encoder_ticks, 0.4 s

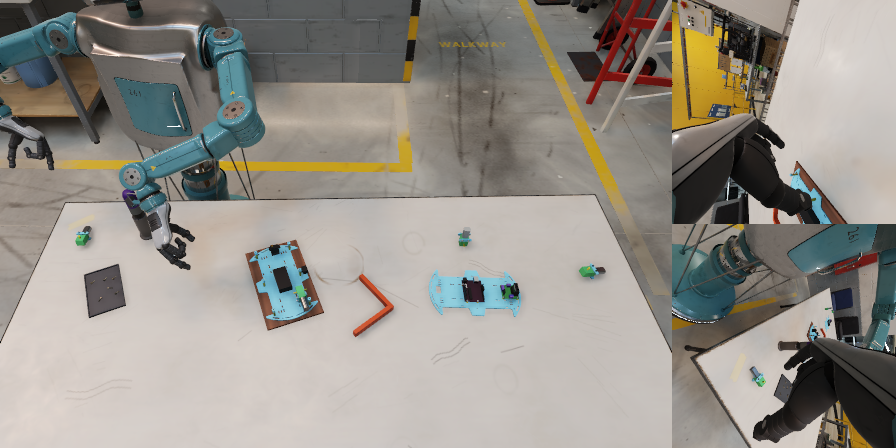R joints 17 73 -8 131 94 -67 -78, 392 -271 210, 52 1 -85, -28 95 -16, 58, tips 15 -3 124, 15 96 126, 6 43 74. L joints 95 31 -105 94 44 -96 73, 562 260 163, -14 51 -85, -96 -28 -1, 50, tips 15 -2 124, 15 -91 126, 6 -44 74. Torso joints 295. Base. Camera 1197 785 1148, -62 -14 -77, -20 98 -1
2244,2881,1955,3541,3122,1288,1162,58,15,-3,124,15,96,126,6,43,74,3133,2400,850,3113,2550,956,2877,50,15,-2,124,15,-91,126,6,-44,74,295,0,0,2048

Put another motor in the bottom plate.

2260,2873,1943,3540,3115,1280,1168,57,15,-2,124,15,96,126,6,43,74,3132,2402,850,3111,2549,961,2875,49,15,-3,124,15,-91,126,6,-43,74,295,-21,-29,2018
